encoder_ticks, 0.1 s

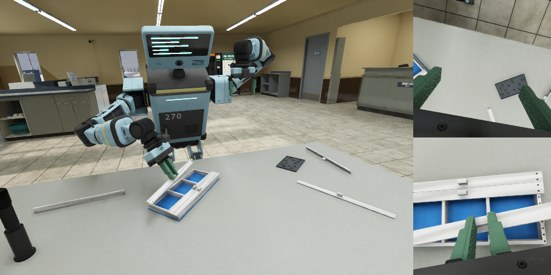R joints 96 38 -66 100 -108 69 2, 587 -109 97, 30 44 -85, 81 -58 -1, 17. L joints 24 123 41 128 -45 92 -128, 318 291 351, 0 0 -100, 0 100 0, 110. Torso joints 362. Base. Camera 1283 -138 474, -92 22 -32, 25 97 -4
3135,2480,1292,3181,815,2828,2068,17,2324,3443,2510,3500,1538,3099,597,110,362,0,0,2048

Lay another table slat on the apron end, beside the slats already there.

3089,2472,1297,3240,703,2755,2189,0,2324,3443,2510,3500,1538,3099,597,110,362,0,0,2048
